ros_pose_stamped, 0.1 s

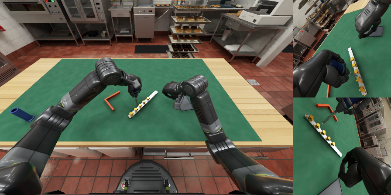R 494 -140 140, 26 -22 -94, 64 77 0, 0, tips 18 42 106, 20 51 107, 6 45 63, -10 43 56, -22 41 51. L 474 61 200, 2 -2 -100, -86 51 -2, 25, tips 16 -25 124, 24 -65 125, 7 -66 126, -10 -43 56, -22 -42 50. Base. Head 0 46. Camera 105 0 589, 65 0 -76, 0 -100 0
right_pose: {position: {x: 0.4935, y: -0.1404, z: 0.1400}, orientation: {x: 0.336, y: 0.927, z: -0.059, w: 0.159}}
right_gripper: {position: 0.0000}
right_thumb: {thumb_x: 0.0179, thumb_y: 0.0422, thumb_z: 0.1058}
right_index: {index_x: 0.0196, index_y: 0.0513, index_z: 0.1069}
right_middle: {middle_x: 0.0064, middle_y: 0.0452, middle_z: 0.0631}
right_ring: {ring_x: -0.0101, ring_y: 0.0430, ring_z: 0.0562}
right_little: {little_x: -0.0222, little_y: 0.0414, little_z: 0.0512}
left_pose: {position: {x: 0.4738, y: 0.0606, z: 0.2002}, orientation: {x: -0.495, y: 0.869, z: -0.012, w: 0.002}}
left_gripper: {position: 0.0252}
left_thumb: {thumb_x: 0.0156, thumb_y: -0.0252, thumb_z: 0.1243}
left_index: {index_x: 0.0236, index_y: -0.0650, index_z: 0.1253}
left_middle: {middle_x: 0.0068, middle_y: -0.0659, middle_z: 0.1256}
left_ring: {ring_x: -0.0098, ring_y: -0.0432, ring_z: 0.0557}
left_little: {little_x: -0.0223, little_y: -0.0421, little_z: 0.0505}
base: {forward: 0.0000, left: 0.0000, turn_left: 0.000}
head: {pan: 0.000, tilt: 0.797}

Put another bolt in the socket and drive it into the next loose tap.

right_pose: {position: {x: 0.4995, y: -0.1098, z: 0.1364}, orientation: {x: 0.341, y: 0.940, z: -0.007, w: 0.020}}
right_thumb: {thumb_x: 0.0208, thumb_y: 0.0588, thumb_z: 0.0938}
right_index: {index_x: 0.0224, index_y: 0.0370, index_z: 0.0963}
right_middle: {middle_x: 0.0064, middle_y: 0.0450, middle_z: 0.0635}
right_ring: {ring_x: -0.0102, ring_y: 0.0431, ring_z: 0.0560}
right_little: {little_x: -0.0219, little_y: 0.0414, little_z: 0.0511}
left_pose: {position: {x: 0.4610, y: 0.0684, z: 0.1792}, orientation: {x: -0.498, y: 0.867, z: -0.010, w: 0.000}}
left_gripper: {position: 0.0101}
left_thumb: {thumb_x: 0.0192, thumb_y: -0.0592, thumb_z: 0.1113}
left_index: {index_x: 0.0210, index_y: -0.0482, index_z: 0.1194}
left_middle: {middle_x: 0.0058, middle_y: -0.0489, middle_z: 0.1177}
left_ring: {ring_x: -0.0098, ring_y: -0.0433, ring_z: 0.0556}
left_little: {little_x: -0.0221, little_y: -0.0421, little_z: 0.0504}
